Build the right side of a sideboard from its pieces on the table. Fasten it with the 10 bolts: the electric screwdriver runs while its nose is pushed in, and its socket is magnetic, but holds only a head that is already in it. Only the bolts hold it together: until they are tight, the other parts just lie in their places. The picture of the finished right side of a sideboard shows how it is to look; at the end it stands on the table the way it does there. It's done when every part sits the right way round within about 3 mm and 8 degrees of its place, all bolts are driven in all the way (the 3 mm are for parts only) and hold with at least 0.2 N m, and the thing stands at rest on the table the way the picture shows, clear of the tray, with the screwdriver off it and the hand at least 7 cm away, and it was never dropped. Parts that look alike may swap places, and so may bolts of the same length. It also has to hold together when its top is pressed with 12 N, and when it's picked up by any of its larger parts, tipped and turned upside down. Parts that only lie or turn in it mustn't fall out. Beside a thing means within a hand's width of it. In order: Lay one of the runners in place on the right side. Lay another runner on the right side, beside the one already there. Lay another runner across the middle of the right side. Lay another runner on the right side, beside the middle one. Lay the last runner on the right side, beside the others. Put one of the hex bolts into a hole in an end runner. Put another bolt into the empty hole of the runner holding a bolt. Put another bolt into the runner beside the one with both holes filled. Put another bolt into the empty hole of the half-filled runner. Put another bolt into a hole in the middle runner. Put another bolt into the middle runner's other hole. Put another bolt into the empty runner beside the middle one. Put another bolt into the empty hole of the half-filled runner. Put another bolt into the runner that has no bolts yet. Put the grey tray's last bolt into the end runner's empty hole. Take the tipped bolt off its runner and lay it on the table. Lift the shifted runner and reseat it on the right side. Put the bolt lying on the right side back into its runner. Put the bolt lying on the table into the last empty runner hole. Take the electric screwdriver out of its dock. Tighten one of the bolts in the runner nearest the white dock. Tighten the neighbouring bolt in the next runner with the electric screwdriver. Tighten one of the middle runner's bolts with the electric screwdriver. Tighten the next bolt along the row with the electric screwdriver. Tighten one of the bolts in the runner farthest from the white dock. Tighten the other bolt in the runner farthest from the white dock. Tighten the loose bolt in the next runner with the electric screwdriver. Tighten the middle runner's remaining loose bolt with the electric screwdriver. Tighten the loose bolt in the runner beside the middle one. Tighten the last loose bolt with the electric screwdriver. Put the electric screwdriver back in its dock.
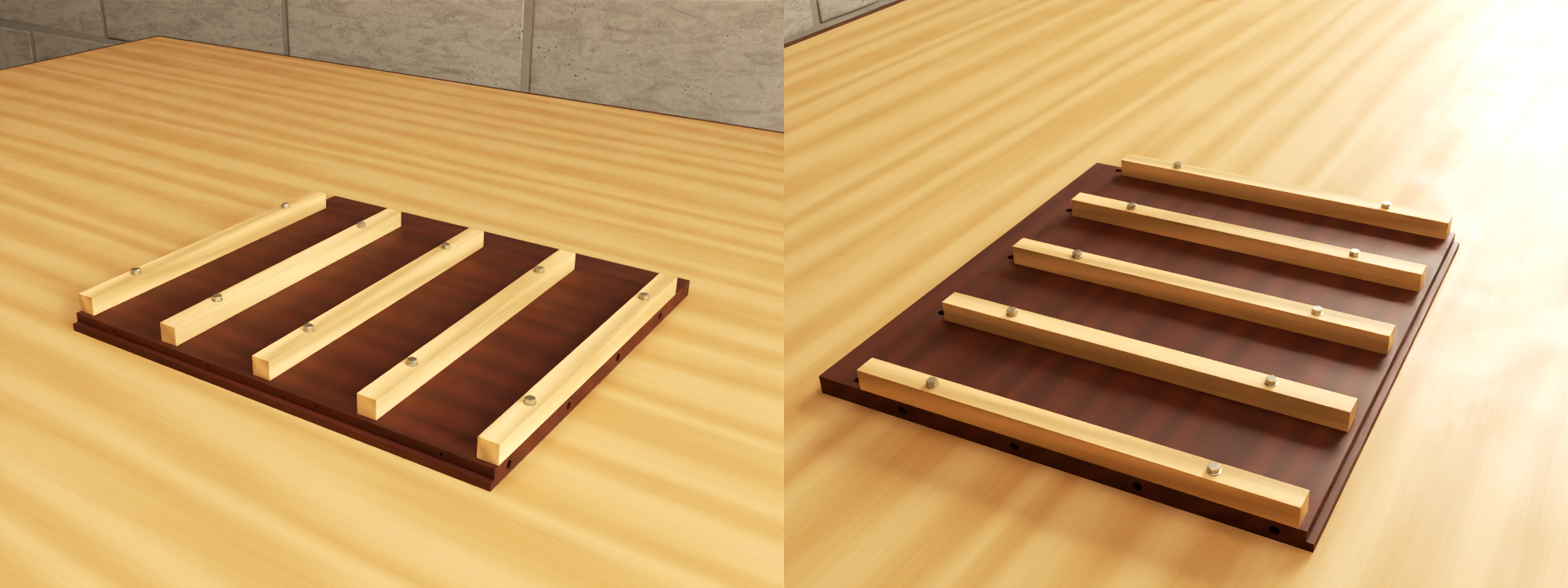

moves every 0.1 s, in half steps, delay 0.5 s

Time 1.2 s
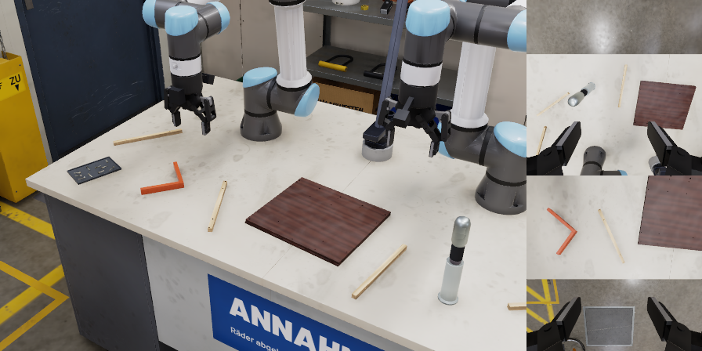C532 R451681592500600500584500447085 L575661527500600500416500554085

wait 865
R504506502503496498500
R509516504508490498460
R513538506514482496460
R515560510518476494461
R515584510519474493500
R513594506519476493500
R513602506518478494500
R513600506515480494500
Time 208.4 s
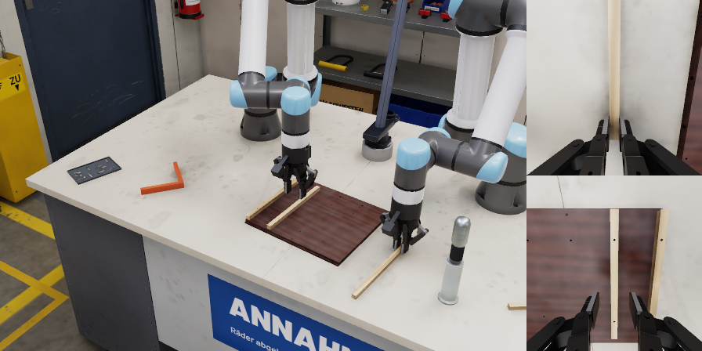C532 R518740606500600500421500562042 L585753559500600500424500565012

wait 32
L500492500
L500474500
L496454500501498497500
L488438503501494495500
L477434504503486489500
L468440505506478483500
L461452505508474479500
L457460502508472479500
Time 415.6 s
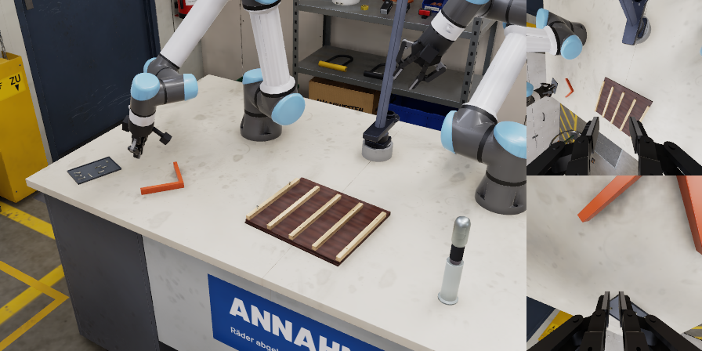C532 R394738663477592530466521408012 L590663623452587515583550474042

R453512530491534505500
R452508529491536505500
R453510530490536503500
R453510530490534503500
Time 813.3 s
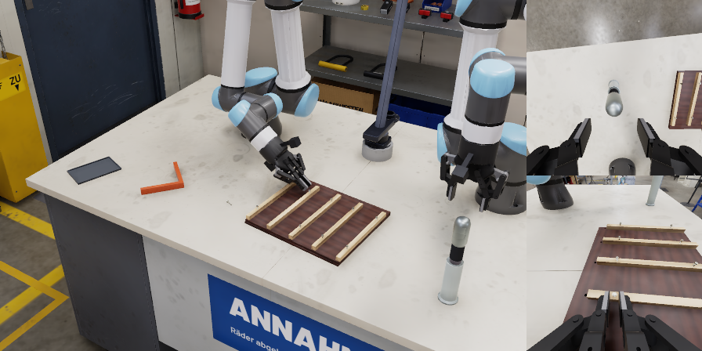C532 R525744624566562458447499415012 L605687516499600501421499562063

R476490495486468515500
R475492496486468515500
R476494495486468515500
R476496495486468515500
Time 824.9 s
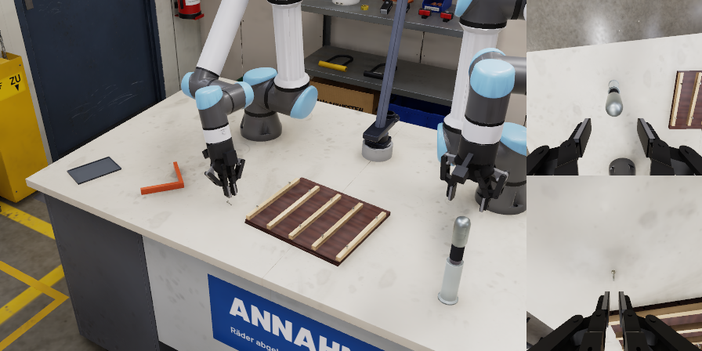C532 R471745615520595474579500562012 L605687516499600501421499562063

R497512502
R498512501
R500510500
R501506502
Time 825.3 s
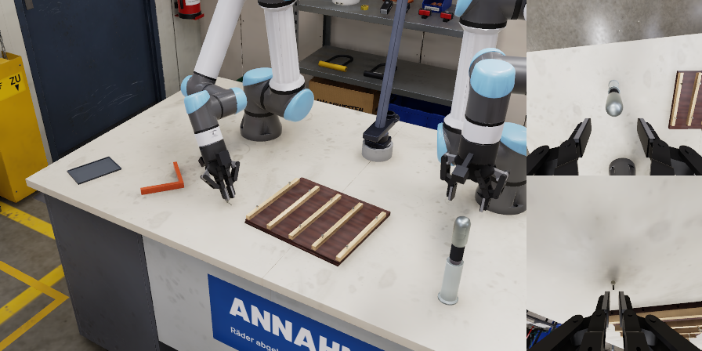C532 R469750618531587461579500562012 L605687516499600501421499562063

hold
R500504500
R500504500500500500488
hold
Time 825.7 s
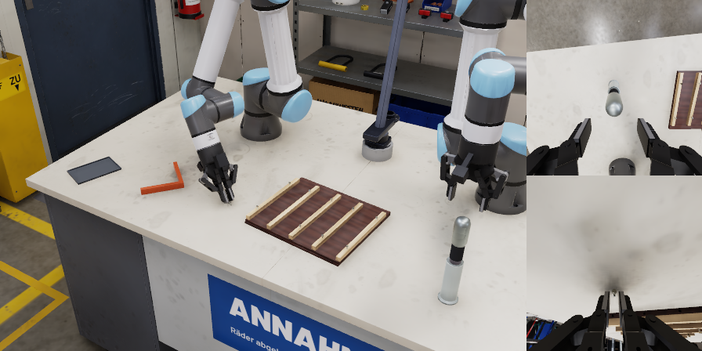C532 R469752618533585459579500562012 L605687516499600501421499562063

hold
hold
hold
hold
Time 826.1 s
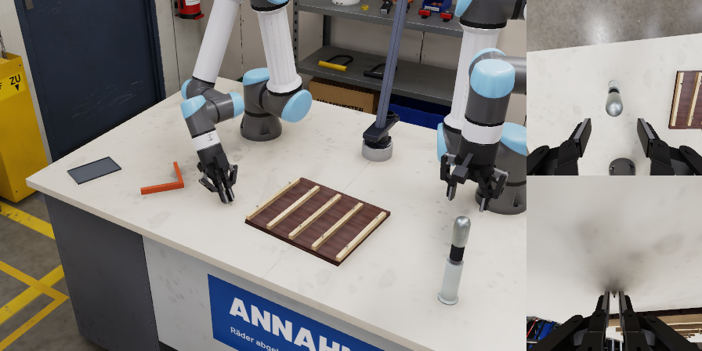C532 R469752618533585458579500562005 L605687516499600501421499562063

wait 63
R501500502
R501490502
R502474499
R504458495504498502500
R509454488510498508500
R517460478516496516500
R525468471522496522500
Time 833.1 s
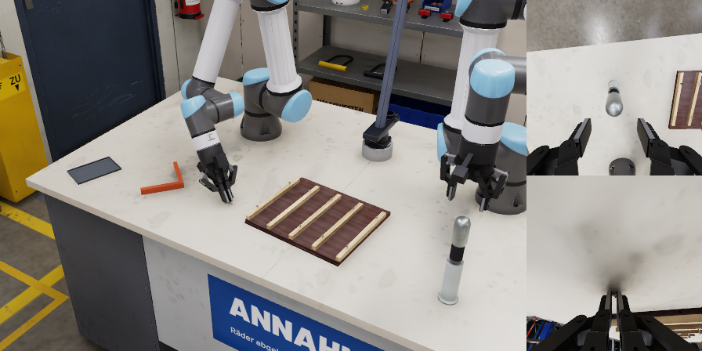C532 R469752619533585458579500562006 L605687516499600501421499562063

R528474469524496525500
R530480468525496527500
R529484466525496527500
R529488466525494527500
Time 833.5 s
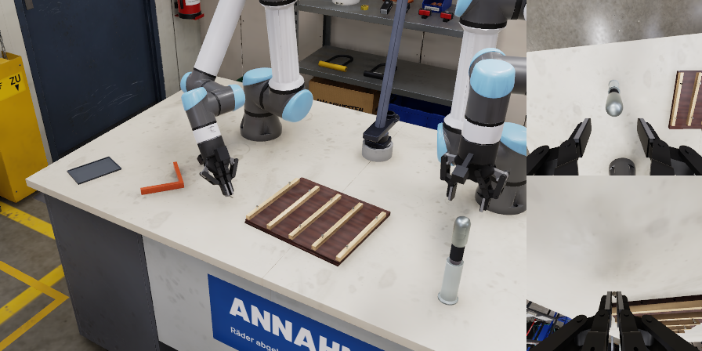C532 R470744617529588463578501563006 L605687516499600501421499562063

R530490468527494526500
R530492468527496526500
R530494468525496527500
R532494467525494527500
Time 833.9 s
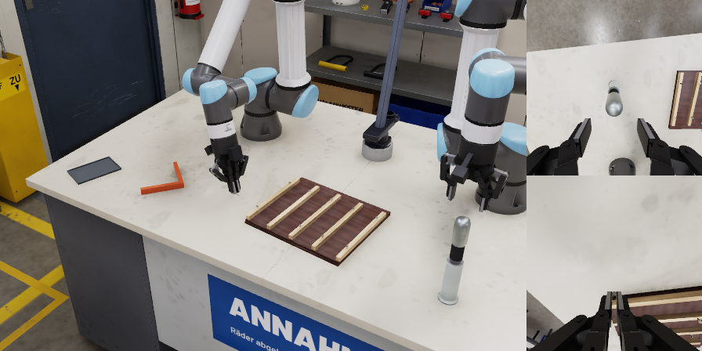C532 R476739610513597481576503565006 L605687516499600501421499562063

R532494467527494526500
R530498468527496526500
R530500468525496527500
R530502468525494527500
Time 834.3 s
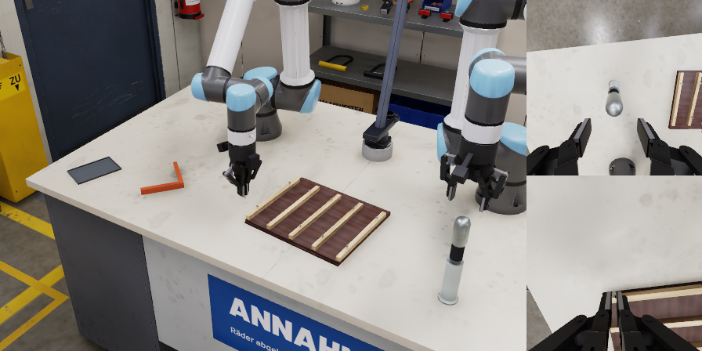C532 R483737603493600501572504569006 L605687516499600501421499562063

R532502467528494528500
R532504467528496528500
R529508466527496526500
R530512468526496524500
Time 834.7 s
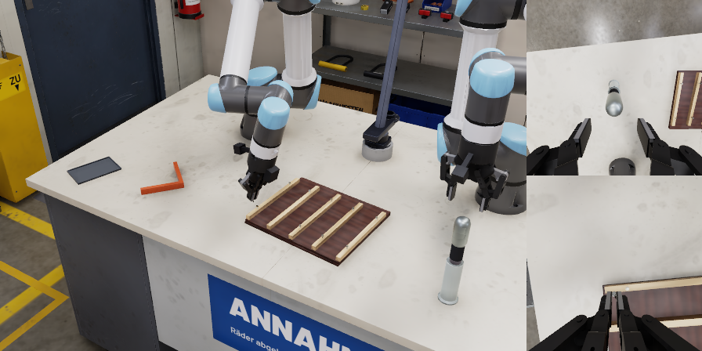C532 R490736595473594520569504573006 L605687516499600500421499562063

R531516470525496527500
R526520477523496523500
R521528488516496516500
R512528497510498508500
